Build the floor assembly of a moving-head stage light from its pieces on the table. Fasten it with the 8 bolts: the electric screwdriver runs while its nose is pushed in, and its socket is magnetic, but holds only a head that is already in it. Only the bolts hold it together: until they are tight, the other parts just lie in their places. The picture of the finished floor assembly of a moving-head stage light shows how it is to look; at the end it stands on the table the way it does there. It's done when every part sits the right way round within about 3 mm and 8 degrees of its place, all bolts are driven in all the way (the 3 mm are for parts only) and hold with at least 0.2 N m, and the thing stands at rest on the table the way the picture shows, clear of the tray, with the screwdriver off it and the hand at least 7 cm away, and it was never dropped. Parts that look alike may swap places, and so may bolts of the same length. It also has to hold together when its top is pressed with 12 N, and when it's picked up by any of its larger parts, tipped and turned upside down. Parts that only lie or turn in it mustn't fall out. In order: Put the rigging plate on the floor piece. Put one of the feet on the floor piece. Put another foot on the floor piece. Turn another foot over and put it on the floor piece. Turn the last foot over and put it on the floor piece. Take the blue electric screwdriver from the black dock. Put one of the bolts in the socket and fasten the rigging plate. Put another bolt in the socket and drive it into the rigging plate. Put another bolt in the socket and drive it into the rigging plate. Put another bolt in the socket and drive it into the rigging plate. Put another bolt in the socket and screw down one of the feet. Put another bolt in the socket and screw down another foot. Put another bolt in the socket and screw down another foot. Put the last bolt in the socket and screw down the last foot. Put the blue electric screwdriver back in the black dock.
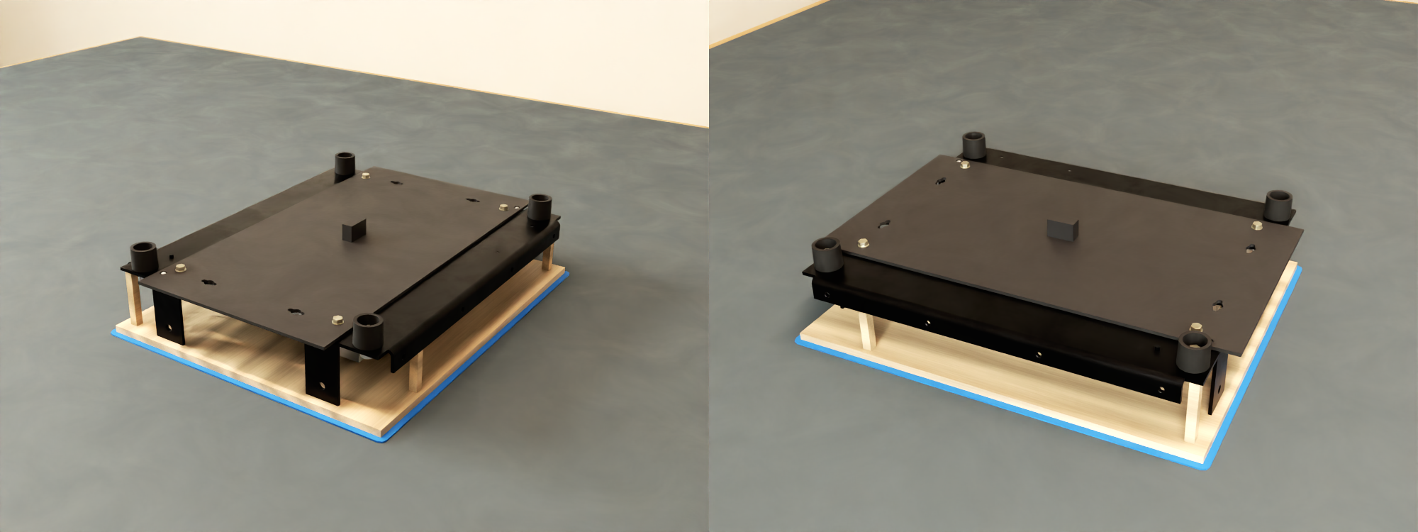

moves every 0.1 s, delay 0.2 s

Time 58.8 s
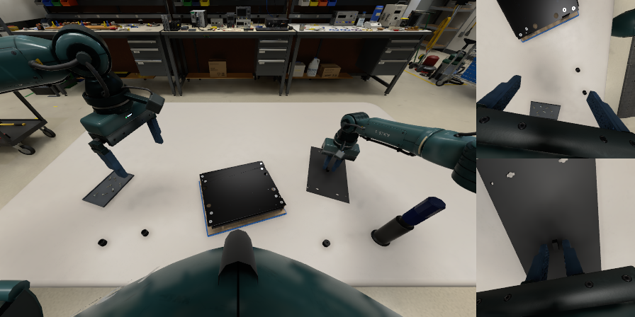C546 R592633362500600499406500534024e605553292 L442574319500600500467500406110e382524275 E500545

hold
hold
hold
hold
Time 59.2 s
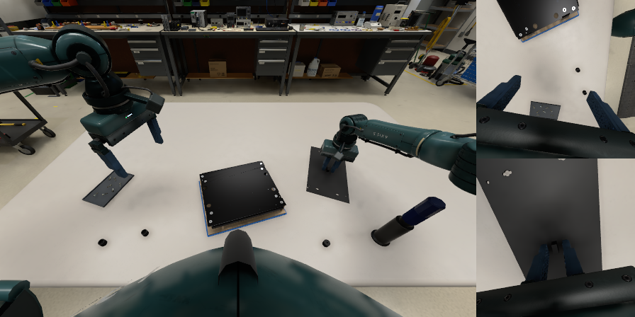C546 R592634362500600499406500534024e605554293 L442574319500600500467500406110e382524275 E500545

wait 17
R500500500500500500476
hold
hold
hold
hold
hold
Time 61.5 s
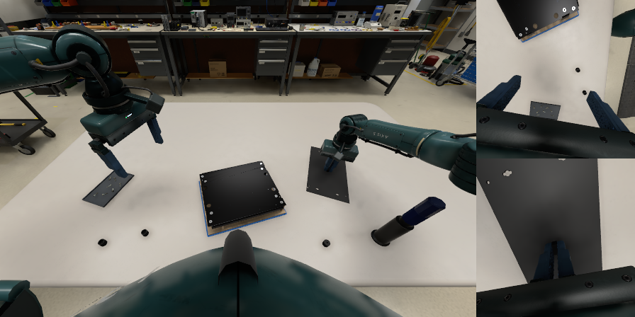C546 R592634362500600499406500534008e605554293 L442574319500600500467500406110e382524275 E500545

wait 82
R500498500
R499493500500501500500
R498485500500502500500
R495475500500504500500
R490465498501507500500
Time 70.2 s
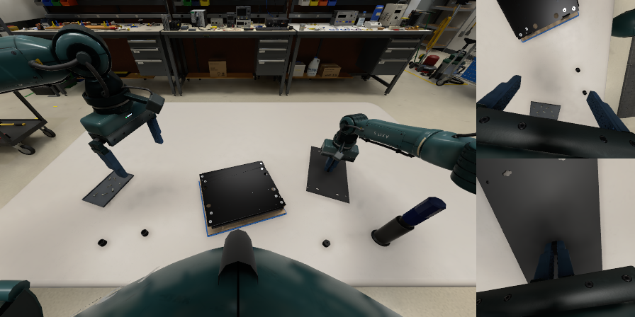C546 R591633361500600499406500535007e605553292 L442574319500600500467500406110e382524275 E500545

R484464496500510500500
R477466496500513501500
R470472496500514501500e499484502
R464476494500515500500
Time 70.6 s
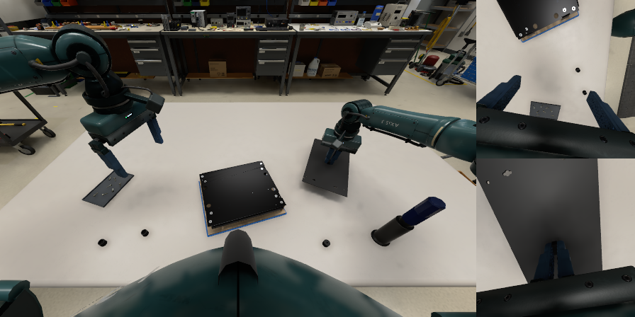C546 R586620361500600499411500546007e608548291 L442574319500600500467500406110e382524275 E500545

R460481492500515500500
R458484492500515500500
R457487493500515501500
R456489493500515501500
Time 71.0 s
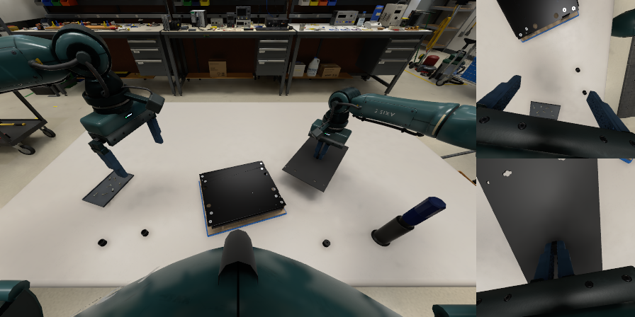C546 R571611358500600500424500565007e607542292 L442574319500600500467500406110e382524275 E500545

R457492492500515500500
R457494492500515500500
R457496492500515501500
R457498492500515501500e479497512
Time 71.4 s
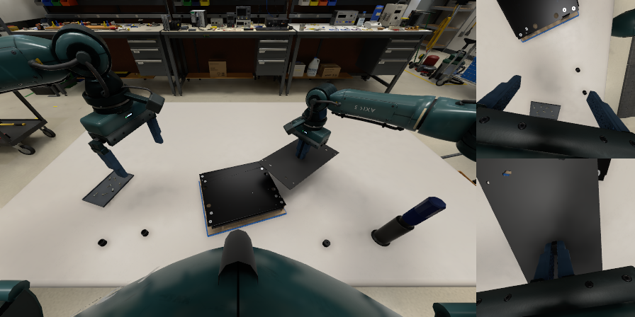C546 R552608355500600500442500581007e601540297 L442574319500600500467500406110e382524275 E500545

R456502491500515500500
R457505492500513500500
R462509493500510500500
R468511494500508501500
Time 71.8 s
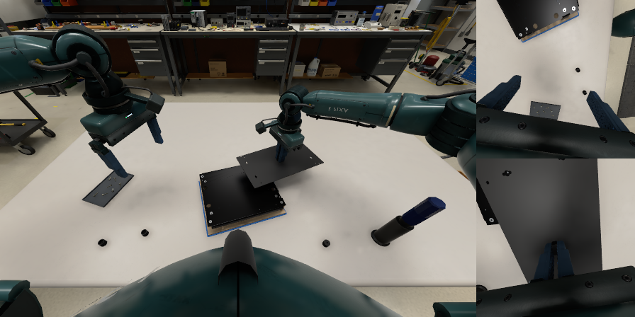C546 R534609351500600500462500592007e591540302 L442574319500600500467500406110e382524275 E500545

R476510495500505500500
R485507498
R492504499
R497500499
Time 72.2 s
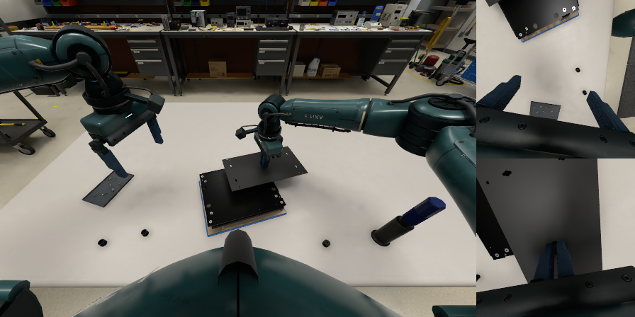C546 R521614349500600499472501596007e582543306 L442574319500600500467500406110e382524275 E500545

hold
hold
R500498500
hold
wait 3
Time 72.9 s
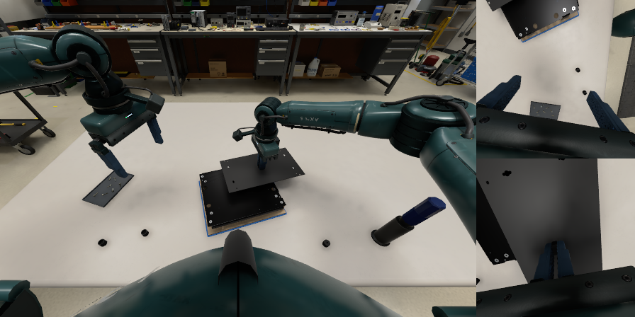C546 R520615349500600499471501596007e580544306 L442574319500600500467500406110e382524275 E500545

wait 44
R499498499
R496498497
R492498493
R488499489
R484500485500500501500
R480501482
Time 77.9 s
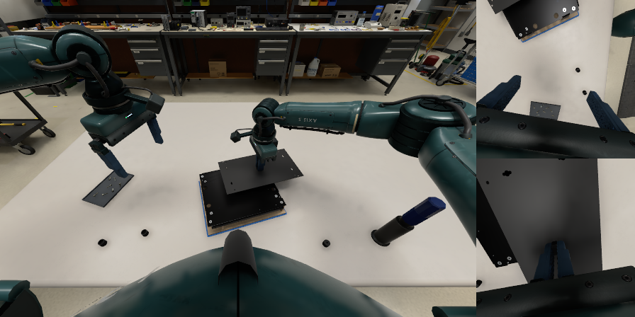C546 R518615347500600499471501596007e580544306 L442575319500600500467500406110e382524275 E500545

R479500481
R478500480
R479501480
R481502482e488498503
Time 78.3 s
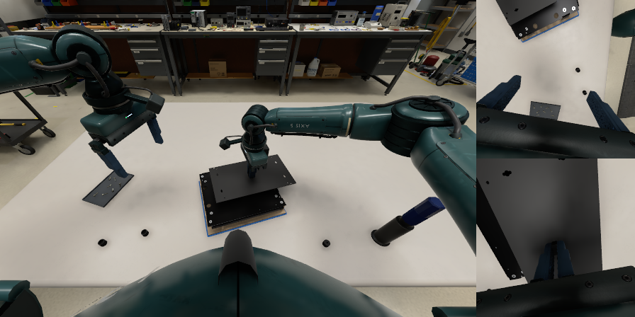C546 R510616339499600500472500596007e577544307 L442575319500600500467500406110e382524275 E500545

R484502486
R489502491
R493502494
R497503497
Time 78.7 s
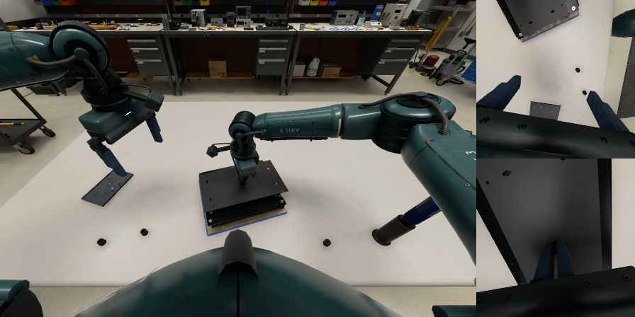C546 R502617332499600499472500596007e572543308 L442573319500600500467500406110e382523275 E500545

R499501499
hold
hold
hold
